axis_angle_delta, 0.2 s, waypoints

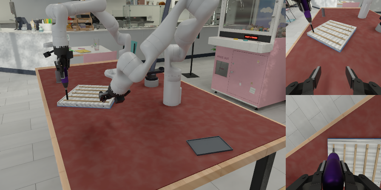R 584 72 179, 2 2 -100, -55 -83 -3, 35. L 434 380 119, 0 -77 -64, -100 0 0, 60. Camera 730 1251 489, -44 -82 -36, -88 47 0

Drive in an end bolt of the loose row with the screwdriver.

right position: -1.7 1.2 1.8; rotation: 0.06 0.99 0.09 0.2; gripper: 0.0
left position: 0.0 0.0 0.0; rotation: 0.96 0.26 0.10 0.6
